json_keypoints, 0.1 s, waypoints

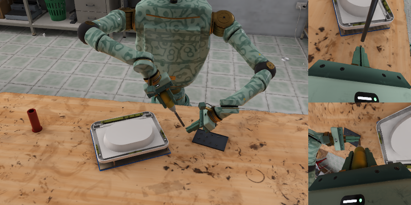R 512 21 215, 1 50 -87, 26 -84 -48, 33. L 512 116 75, 0 -72 -69, -100 0 0, 2. Base. Camera 1470 75 937, -79 -10 -60, -12 99 0
{"right": {"points": [511.3, -39.1, 318.8, 505.0, 42.7, 227.3, 518.9, -1.7, 202.0]}, "left": {"points": [512.3, 203.1, 157.7, 501.2, 116.3, 75.0, 523.0, 116.2, 75.0]}, "base": [0.0, 0.0, 0.000]}

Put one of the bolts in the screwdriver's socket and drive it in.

{"right": {"points": [511.4, -39.5, 319.3, 509.3, 28.5, 219.9, 514.6, 11.8, 210.4]}, "left": {"points": [512.3, 202.1, 158.7, 501.9, 115.4, 75.8, 522.1, 115.3, 75.9]}, "base": [0.0, 0.1, 0.001]}
